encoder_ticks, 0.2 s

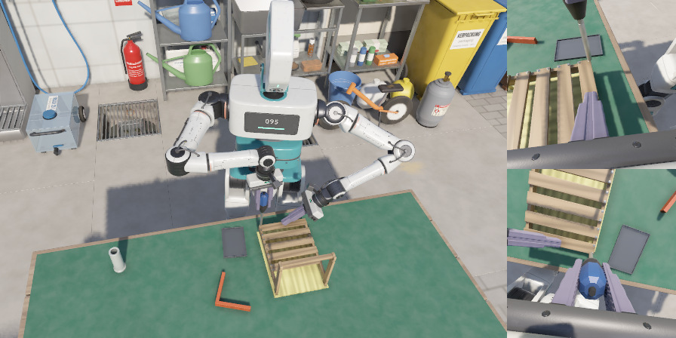R joints 86 17 -90 119 -95 91 82, 310 -10 199, 2 2 -100, 34 -94 -1, 34. L joints 38 69 -85 129 -115 25 -25, 288 90 72, 15 -71 -69, -98 -20 0, 0. Torso joints 408. Base. Camera 1306 -53 1395, -71 0 -71, -5 100 4
3030,2241,1029,3407,972,3078,2985,34,2475,2828,1083,3511,742,2330,1761,0,408,0,0,2048

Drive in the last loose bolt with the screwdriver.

3023,2241,1018,3405,963,3078,2984,0,2476,2825,1082,3506,743,2337,1762,0,406,0,0,2048
